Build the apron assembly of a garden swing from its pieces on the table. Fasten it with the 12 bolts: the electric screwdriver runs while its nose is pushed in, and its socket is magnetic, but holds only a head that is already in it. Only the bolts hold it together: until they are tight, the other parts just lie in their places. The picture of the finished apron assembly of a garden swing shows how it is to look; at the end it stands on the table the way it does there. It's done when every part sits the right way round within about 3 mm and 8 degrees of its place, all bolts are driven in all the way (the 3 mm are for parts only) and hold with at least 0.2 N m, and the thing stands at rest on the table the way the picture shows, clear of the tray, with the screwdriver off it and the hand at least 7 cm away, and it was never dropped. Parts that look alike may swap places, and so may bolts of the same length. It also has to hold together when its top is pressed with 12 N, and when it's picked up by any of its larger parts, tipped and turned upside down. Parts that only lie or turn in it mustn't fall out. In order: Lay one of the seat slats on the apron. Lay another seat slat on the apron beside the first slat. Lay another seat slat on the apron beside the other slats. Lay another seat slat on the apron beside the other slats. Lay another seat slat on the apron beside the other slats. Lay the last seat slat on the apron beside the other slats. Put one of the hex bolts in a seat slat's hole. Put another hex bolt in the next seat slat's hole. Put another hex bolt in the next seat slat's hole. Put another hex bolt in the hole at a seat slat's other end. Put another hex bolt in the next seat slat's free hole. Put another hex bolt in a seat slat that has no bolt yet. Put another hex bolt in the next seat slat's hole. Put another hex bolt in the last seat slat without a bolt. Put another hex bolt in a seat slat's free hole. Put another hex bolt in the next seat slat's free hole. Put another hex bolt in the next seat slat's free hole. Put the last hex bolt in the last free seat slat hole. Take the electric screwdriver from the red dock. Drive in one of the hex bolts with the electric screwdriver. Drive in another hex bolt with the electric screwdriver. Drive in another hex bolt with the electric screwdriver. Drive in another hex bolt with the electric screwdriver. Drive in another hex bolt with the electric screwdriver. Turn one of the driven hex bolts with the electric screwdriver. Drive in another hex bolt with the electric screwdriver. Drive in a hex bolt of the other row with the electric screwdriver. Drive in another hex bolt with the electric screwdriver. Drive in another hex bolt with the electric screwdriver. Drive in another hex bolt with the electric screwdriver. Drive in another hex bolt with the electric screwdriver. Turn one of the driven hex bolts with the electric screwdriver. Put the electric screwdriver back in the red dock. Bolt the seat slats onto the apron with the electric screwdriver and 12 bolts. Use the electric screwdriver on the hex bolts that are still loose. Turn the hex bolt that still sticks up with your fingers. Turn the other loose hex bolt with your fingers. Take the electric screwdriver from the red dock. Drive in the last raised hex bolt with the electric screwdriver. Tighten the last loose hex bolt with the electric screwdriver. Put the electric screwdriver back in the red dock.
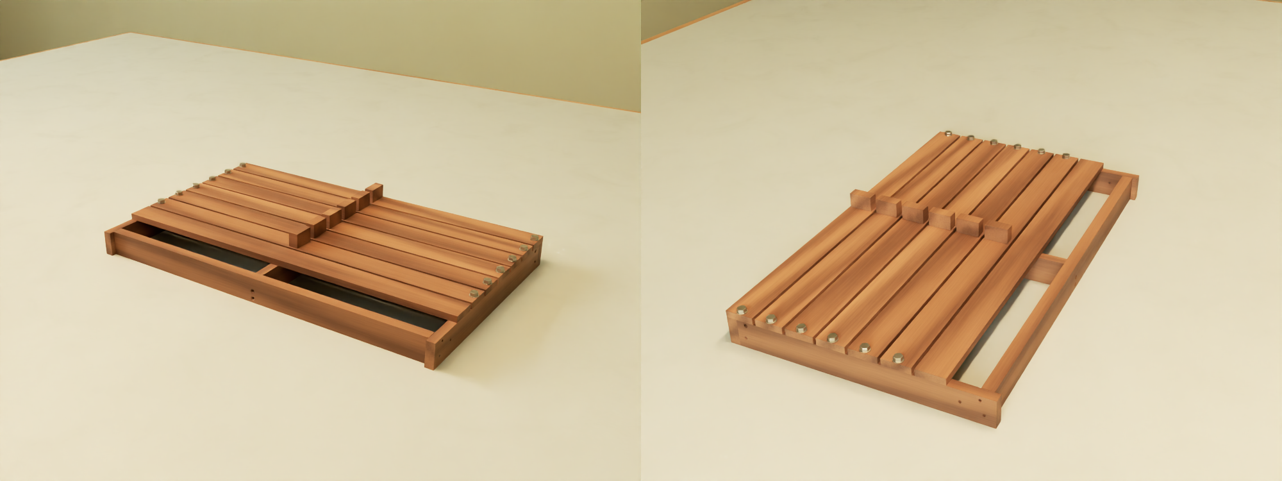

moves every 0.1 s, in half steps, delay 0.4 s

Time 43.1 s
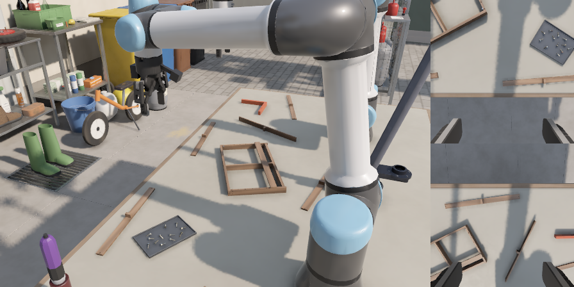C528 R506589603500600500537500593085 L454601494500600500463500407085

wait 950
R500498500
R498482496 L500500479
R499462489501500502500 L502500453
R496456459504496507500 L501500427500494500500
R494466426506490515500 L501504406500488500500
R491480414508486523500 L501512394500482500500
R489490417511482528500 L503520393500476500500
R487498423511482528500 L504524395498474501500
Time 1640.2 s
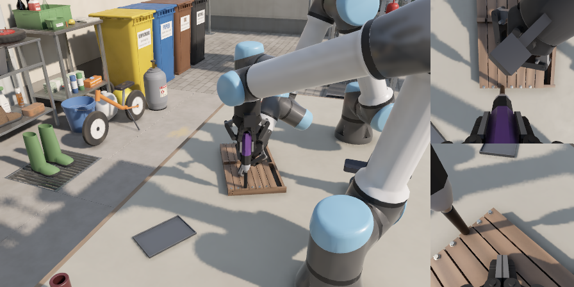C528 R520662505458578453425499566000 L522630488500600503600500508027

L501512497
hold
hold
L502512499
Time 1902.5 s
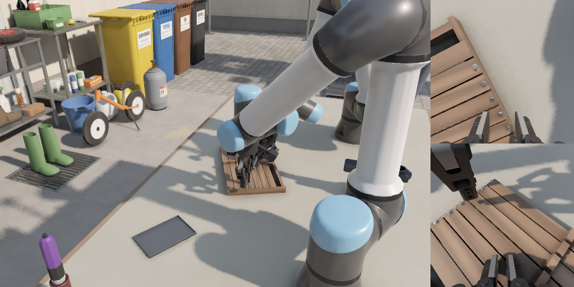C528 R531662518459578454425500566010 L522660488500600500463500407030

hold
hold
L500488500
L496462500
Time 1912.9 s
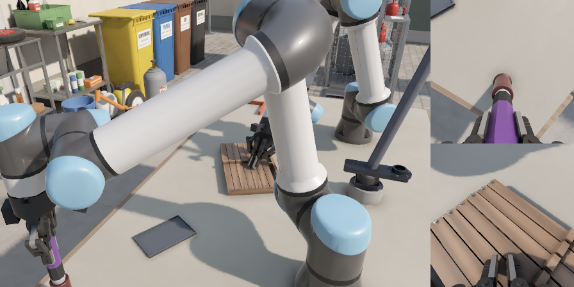C528 R531662518459578454425500566010 L417632384500600500521500402027

hold
hold
hold
hold
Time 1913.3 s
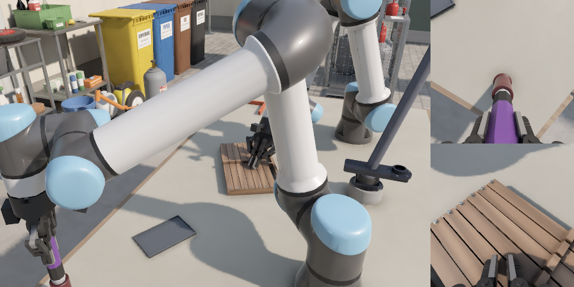C528 R531662518459578454425500566010 L417632384500600500521500402027

hold
hold
hold
hold
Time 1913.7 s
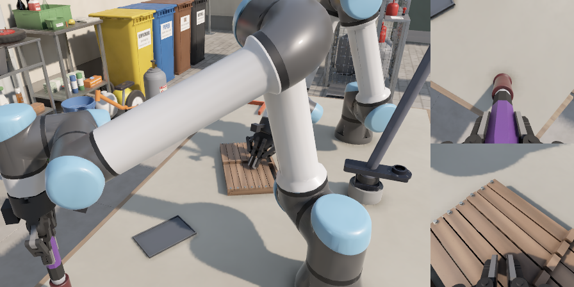C528 R531662518459578454425500566010 L417632384500600500521500402027

hold
hold
hold
hold
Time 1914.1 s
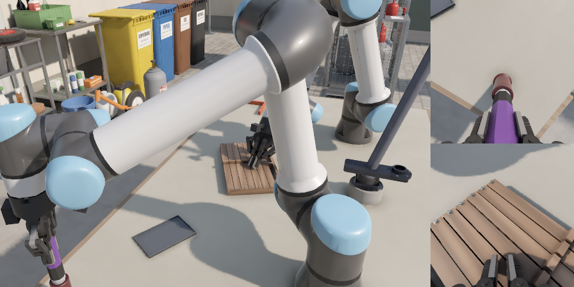C528 R531662518459578454425500566010 L417632384500600500521500402027

hold
hold
hold
hold
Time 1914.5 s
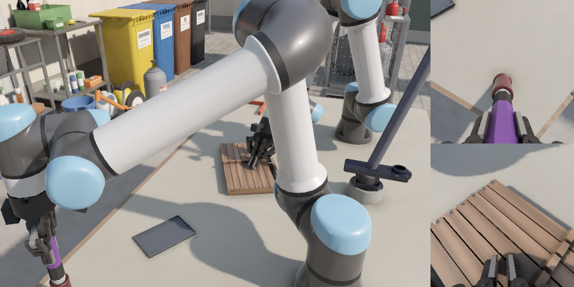C528 R531662518459578454425500566010 L417632384500600500521500402027

hold
hold
hold
hold
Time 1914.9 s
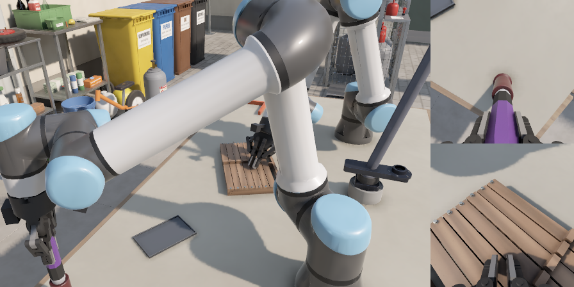C528 R531662518459578454425500566010 L417632384500600500521500402027

hold
hold
L500498500
L500478500
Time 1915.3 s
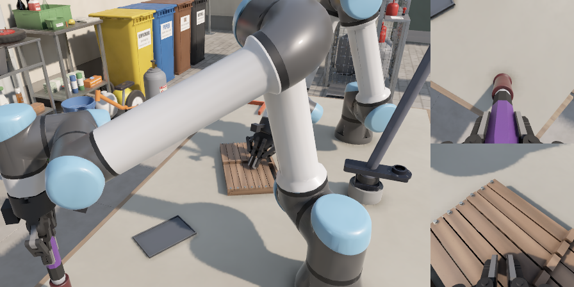C528 R531662518459578454425500566010 L417632384500600500521500402027

L501450502
L496416502
L493398499
L496390500502498499500
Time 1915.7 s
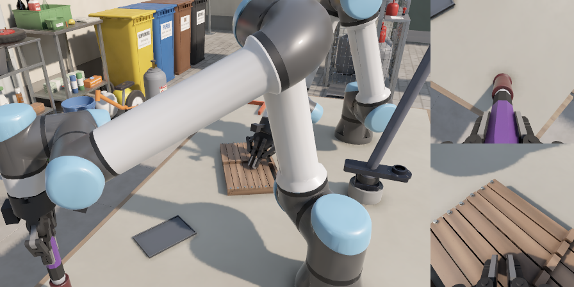C528 R531662518459578454425500566010 L417632384500600500521500402027

L502392504502496499500
L524408523500490500500
L549436548500484500500
L568460565500476500500
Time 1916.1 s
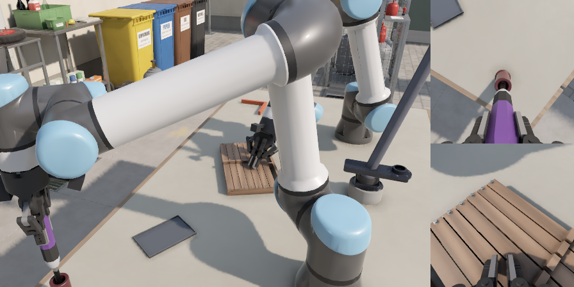C528 R531662518459578454425500566010 L416614384500600500521500402027

L575480571499470498500
L576494572499470498500
L574500573502470499500
L572504572502468499500
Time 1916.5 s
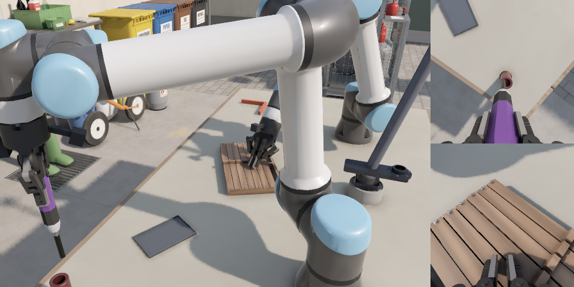C528 R531662518459578454425500566010 L423596391499600500530501405027

L573506574502468499500
L574510573500468500500
L576512572502468499500
L576512572502470499500
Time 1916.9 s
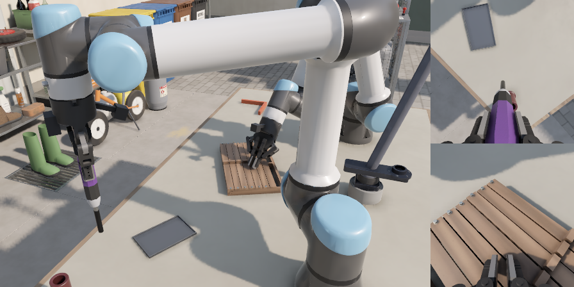C528 R531662518459578454425500566010 L440596407500600500551500414027

L577510574502470499500
L575508575500468500500
L573508572502468499500
L573510572502468499500
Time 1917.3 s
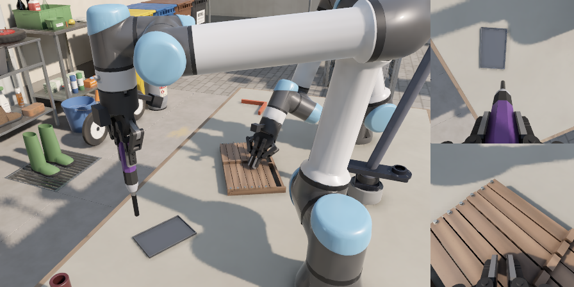C528 R531662518459578454425500566010 L456598423500600500571500429027

L573514572502468499500
L576516572502470499500
L580512575502470499500
L581512577502468499500
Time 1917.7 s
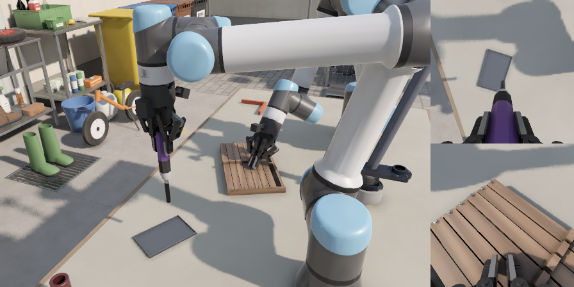C528 R531662518459578454425500566010 L473601439500600500586500448027

L575512575502468499500
L572518572502468499500
L571524571502468499500
L570528573502470499500
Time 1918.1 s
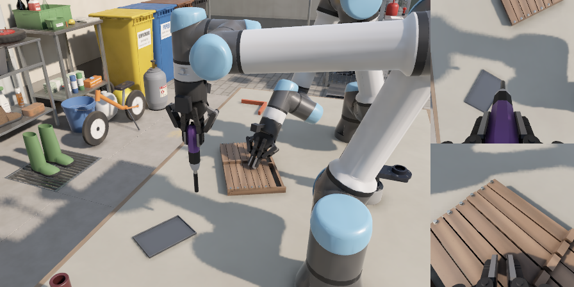C528 R531662518459578454425500566010 L490604455499600500595500470027

L569528576502472499500
L566532571502478499500
L562536559502486499500
L545538541
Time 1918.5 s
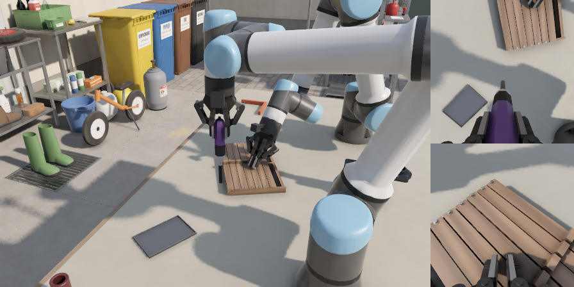C528 R531662518459578454425500566010 L506609470499600499600501494027

L525538521
L509526509504500498500
hold
hold
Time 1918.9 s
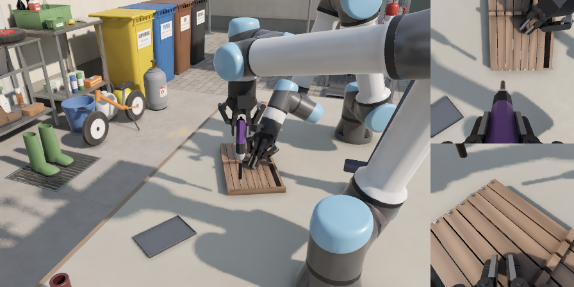C528 R531662518459578454425500566010 L520616484499600499600501508027

hold
hold
hold
hold
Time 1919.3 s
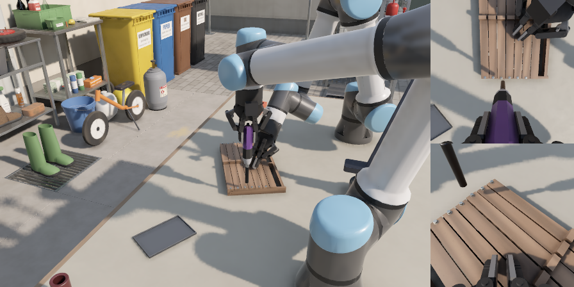C528 R531662518459578454425500566010 L522621486500600500600500509027

hold
hold
hold
hold
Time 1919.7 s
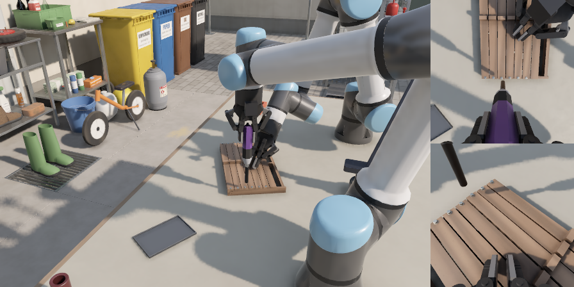C528 R531662518459578453425500566010 L522621486500600500600500508027

hold
hold
hold
hold
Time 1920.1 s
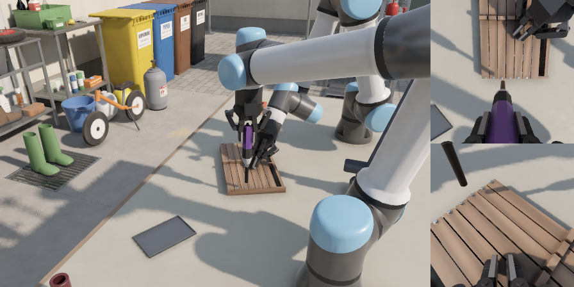C528 R531662518459578453425500566010 L522621486500600500600500508027

hold
hold
hold
hold
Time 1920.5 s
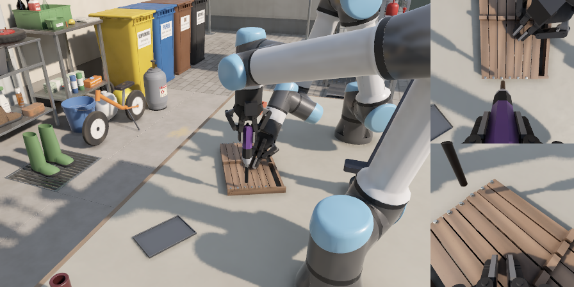C528 R531662518459578453425500566010 L522621486500600500600500508027

hold
hold
hold
hold
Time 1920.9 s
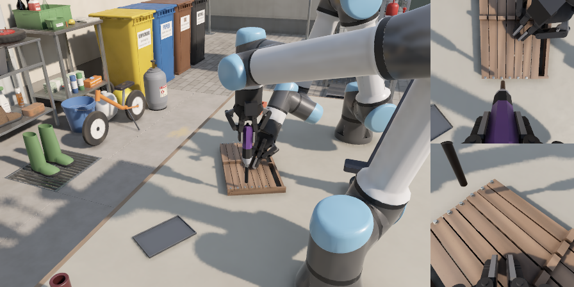C528 R531662518459578453425500566010 L522621486500600500600500508027

hold
hold
hold
hold
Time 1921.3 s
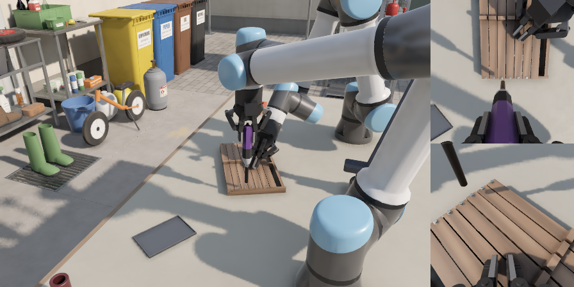C528 R531662518459578453425500566010 L522621486500600500600500508027

hold
hold
hold
hold
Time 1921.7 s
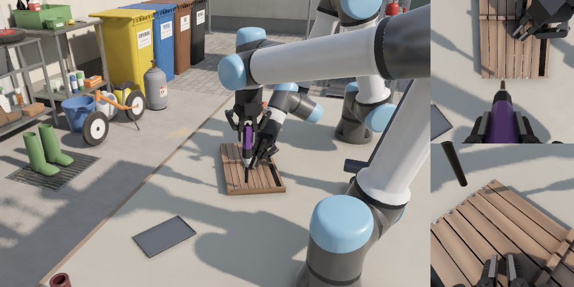C528 R531662518459578453425500566010 L522621486500600500600500508027

hold
hold
hold
hold
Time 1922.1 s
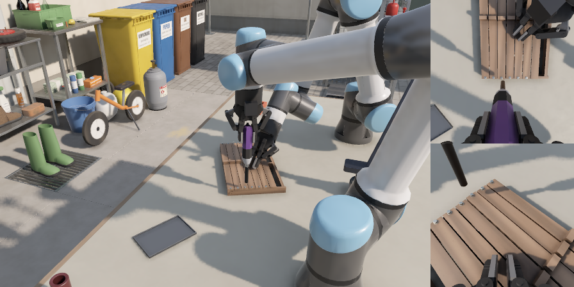C528 R531662518459578453425500566010 L522621486500600500600500508027

hold
hold
hold
hold
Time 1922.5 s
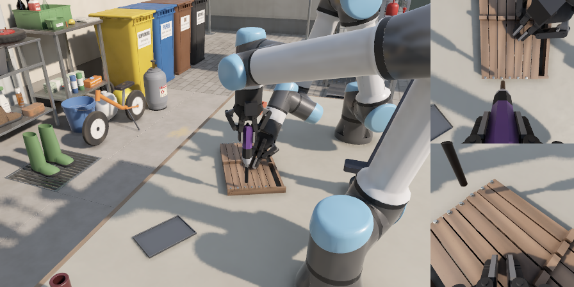C528 R531662518459578453425500566010 L522621486500600500600500508027

hold
hold
hold
hold
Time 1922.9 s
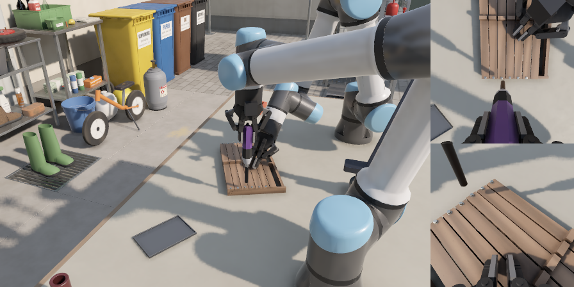C528 R531662518459578453425500566010 L522621486500600500600500508027

hold
hold
hold
hold
